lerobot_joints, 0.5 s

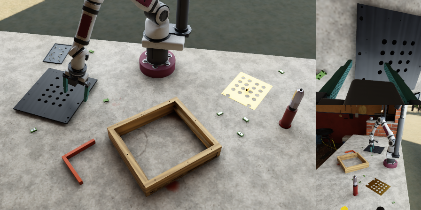R joints 40 39 112 -40 30 -9, 276 -303 41, -5 -25 -97, -18 -95 26, 80. Camera 1135 170 966, -67 -10 -73, -15 99 0
{"j1.pos": 40.0, "j2.pos": 38.9, "j3.pos": 111.5, "j4.pos": -39.6, "j5.pos": 29.6, "j6.pos": -8.6, "grip.pos": 100}

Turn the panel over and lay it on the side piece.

{"j1.pos": 40.2, "j2.pos": 39.5, "j3.pos": 111.9, "j4.pos": -40.0, "j5.pos": 28.2, "j6.pos": -7.8, "grip.pos": 100}
